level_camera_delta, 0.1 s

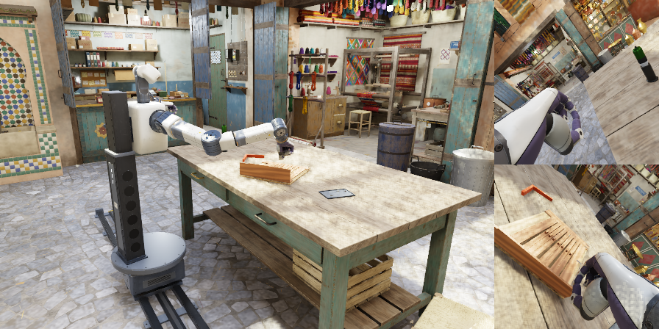R 181 475 1693, 2 100 3, 41 -3 91, 0, tips 17 40 106, 19 53 107, 6 43 70, -10 41 63, -22 40 57. L -557 357 2563, 36 91 22, -78 42 -46, 0, tips 18 -40 106, 20 -51 108, 7 -44 64, -10 -42 57, -21 -41 52. Base. Camera 609, 0 28 96, 100 1 0

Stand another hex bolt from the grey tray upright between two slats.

R502500509500507500500t500500500i500499499m500500501r500500500l500500500 Lt501496498i500504497m500500500r500500500l501501501 B500500500
